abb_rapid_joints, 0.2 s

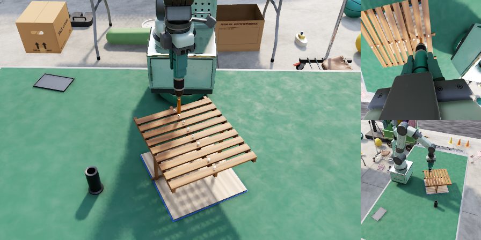R joints 5 6 10 121 -1 54 69, 356 -4 356, 0 0 -100, -90 -44 0, 31. Camera 1165 22 910, -73 -2 -68, -2 100 0
MoveAbsJ [5.2,5.8,10.0,120.5,-1.5,53.9,69.2], vmax, fine, tool0;
g_MoveTo 31.2;

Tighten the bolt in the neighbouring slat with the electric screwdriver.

MoveAbsJ [5.2,5.9,10.0,120.6,-1.5,53.7,69.2], vmax, fine, tool0;
g_MoveTo 0.0;
